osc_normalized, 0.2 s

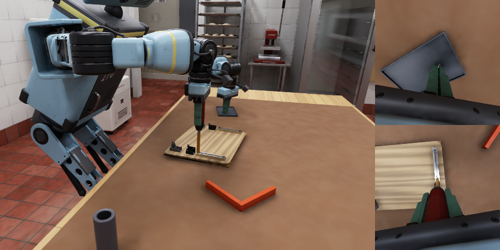R 521 -255 139, 0 0 -100, -2 -100 0, 30. L 562 262 16, -7 5 -100, -53 -85 0, 2. Base. Camera 662 -1072 426, -20 92 -35, 98 22 2

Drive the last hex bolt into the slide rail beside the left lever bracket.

[0.000, -0.001, -0.005, 0.000, 0.000, 0.000, 1.00, -0.001, -0.002, 0.012, 0.000, 0.000, 0.000, 1.00, 0.000, 0.000, 0.000]
